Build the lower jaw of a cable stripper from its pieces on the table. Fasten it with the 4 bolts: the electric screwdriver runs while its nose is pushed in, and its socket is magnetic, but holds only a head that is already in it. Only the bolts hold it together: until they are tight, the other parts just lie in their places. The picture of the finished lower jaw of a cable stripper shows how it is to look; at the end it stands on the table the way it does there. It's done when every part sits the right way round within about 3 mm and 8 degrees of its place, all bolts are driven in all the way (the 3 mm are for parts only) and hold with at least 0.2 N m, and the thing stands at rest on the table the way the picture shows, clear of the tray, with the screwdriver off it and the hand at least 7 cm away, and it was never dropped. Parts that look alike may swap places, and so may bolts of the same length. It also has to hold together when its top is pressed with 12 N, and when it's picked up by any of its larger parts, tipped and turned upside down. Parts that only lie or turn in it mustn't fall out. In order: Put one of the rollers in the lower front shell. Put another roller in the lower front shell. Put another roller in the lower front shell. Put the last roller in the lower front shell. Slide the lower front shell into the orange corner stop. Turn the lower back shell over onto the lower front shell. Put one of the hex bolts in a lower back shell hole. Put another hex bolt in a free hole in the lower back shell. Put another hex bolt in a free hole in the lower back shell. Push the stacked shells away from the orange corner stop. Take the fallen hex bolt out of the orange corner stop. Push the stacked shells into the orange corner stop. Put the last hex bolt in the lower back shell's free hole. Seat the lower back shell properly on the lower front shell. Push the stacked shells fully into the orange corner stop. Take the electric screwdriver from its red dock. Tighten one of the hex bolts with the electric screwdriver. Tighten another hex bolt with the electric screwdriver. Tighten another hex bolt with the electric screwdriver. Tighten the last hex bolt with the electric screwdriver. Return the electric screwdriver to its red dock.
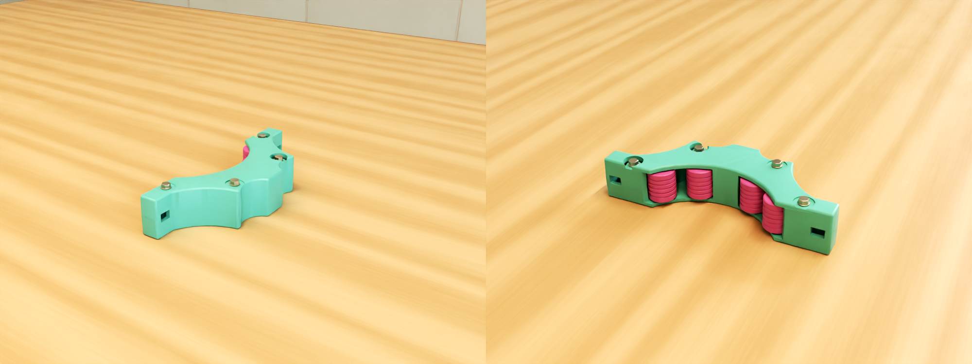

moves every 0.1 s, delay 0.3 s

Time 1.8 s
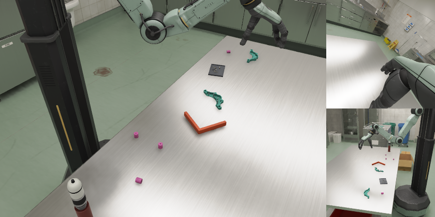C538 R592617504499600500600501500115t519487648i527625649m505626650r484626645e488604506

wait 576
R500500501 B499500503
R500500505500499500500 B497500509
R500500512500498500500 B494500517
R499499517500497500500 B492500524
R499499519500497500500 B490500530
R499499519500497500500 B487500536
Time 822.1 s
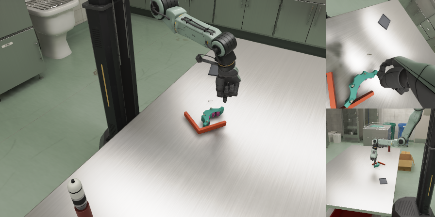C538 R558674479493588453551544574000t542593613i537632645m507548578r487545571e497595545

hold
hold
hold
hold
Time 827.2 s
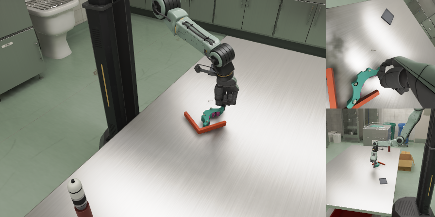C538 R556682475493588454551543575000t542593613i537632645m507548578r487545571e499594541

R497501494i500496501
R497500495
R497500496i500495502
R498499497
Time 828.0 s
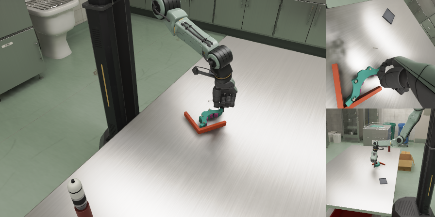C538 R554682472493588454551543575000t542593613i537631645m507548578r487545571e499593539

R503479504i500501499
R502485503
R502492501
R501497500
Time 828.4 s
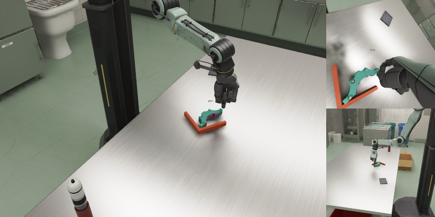C538 R556674474493588453551543574000t542593613i537631646m507548578r487545571e497594542

hold
hold
hold
hold
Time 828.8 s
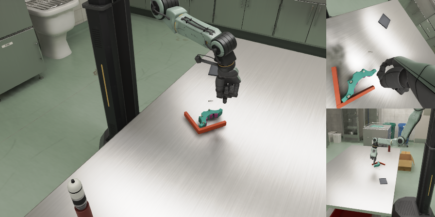C538 R556671474493588453551543575000t542593613i537631645m507548578r487545571e497594542

hold
hold
hold
hold
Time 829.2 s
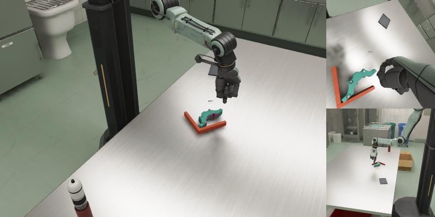C538 R556671474493588454551543575000t542593613i537631645m507548578r487545571e497594542

hold
hold
hold
hold
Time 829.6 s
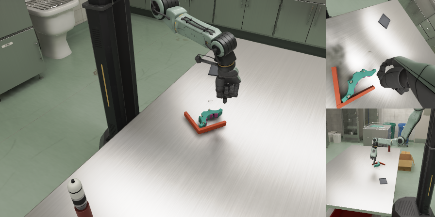C538 R556671474493588454551543575000t542593613i537631645m507548578r487545571e497594542

hold
hold
hold
hold
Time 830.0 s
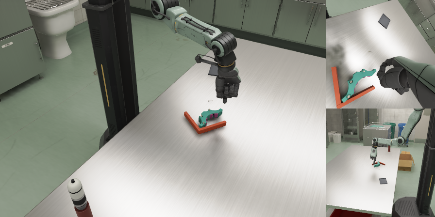C538 R556671474493588454551543575000t542593613i537631645m507548578r487545571e497594542

hold
hold
hold
hold
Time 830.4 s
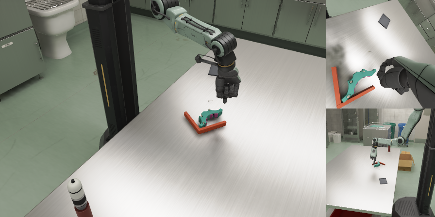C538 R556671474493588454551543575000t542593613i537631645m507548578r487545571e497594542

hold
hold
hold
hold
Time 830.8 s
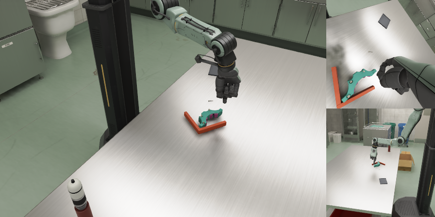C538 R556671474493588454551543575000t542593613i537631645m507548578r487545571e497594542

hold
hold
hold
hold
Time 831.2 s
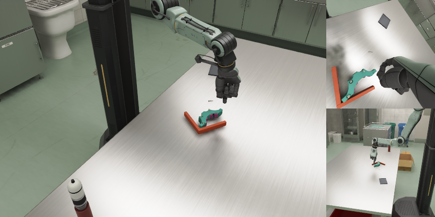C538 R556671474493588454551543575000t542593613i537631645m507548578r487545571e497594542

hold
hold
hold
hold
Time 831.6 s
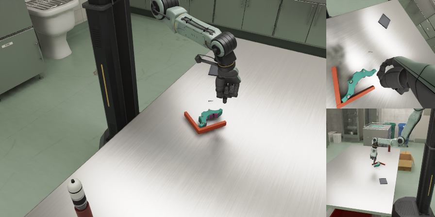C538 R556671474493588454551543575000t542593613i537631645m507548578r487545571e497594542

hold
hold
hold
hold
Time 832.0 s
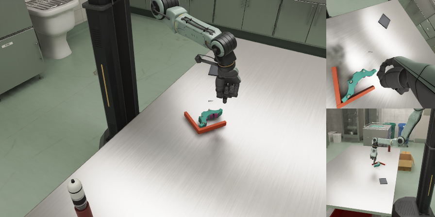C538 R556671474493588454551543575000t542593613i537631645m507548578r487545571e497594542

hold
hold
hold
hold
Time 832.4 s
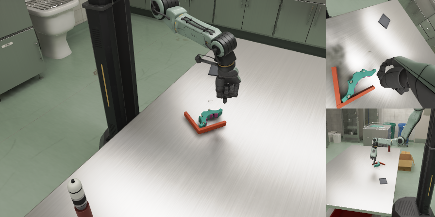C538 R556671474493588454551543575000t542593613i537631645m507548578r487545571e497594542

hold
hold
hold
hold
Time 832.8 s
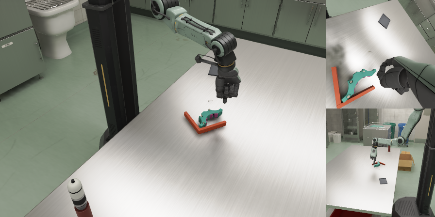C538 R556671474493588454551543575000t542593613i537631645m507548578r487545571e497594542

hold
hold
hold
hold
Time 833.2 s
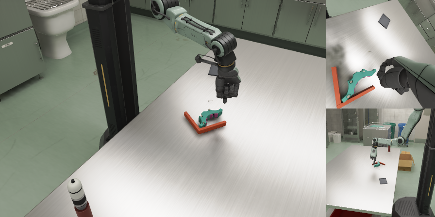C538 R556671474493588454551543575000t542593613i537631645m507548578r487545571e497594542

hold
hold
hold
hold
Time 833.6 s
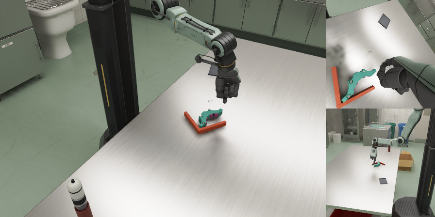C538 R556671474493588454551543575000t542593613i537631645m507548578r487545571e497594542

hold
hold
hold
hold
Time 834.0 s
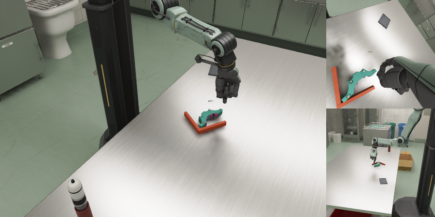C538 R556671474493588454551543575000t542593613i537631645m507548578r487545571e497594542

hold
hold
hold
hold
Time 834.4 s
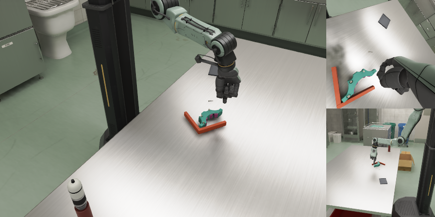C538 R556671474493588454551543575000t542593613i537631645m507548578r487545571e497594542

hold
hold
hold
hold
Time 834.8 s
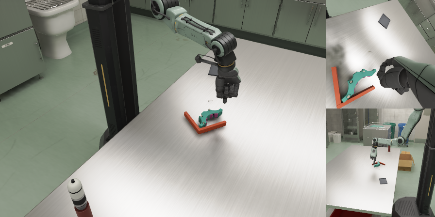C538 R556671474493588454551543575000t542593613i537631645m507548578r487545571e497594542

hold
hold
hold
hold
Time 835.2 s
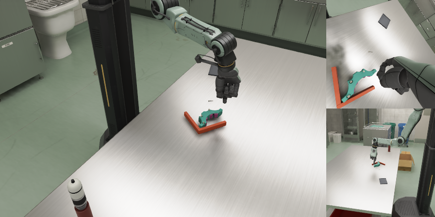C538 R556671474493588454551543575000t542593613i537631645m507548578r487545571e497594542

hold
hold
hold
hold
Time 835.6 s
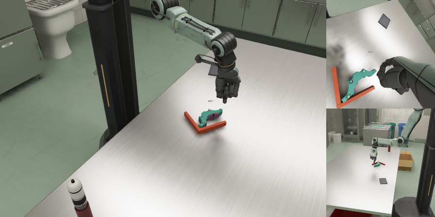C538 R556671474493588454551543575000t542593613i537631645m507548578r487545571e497594542

hold
hold
hold
hold
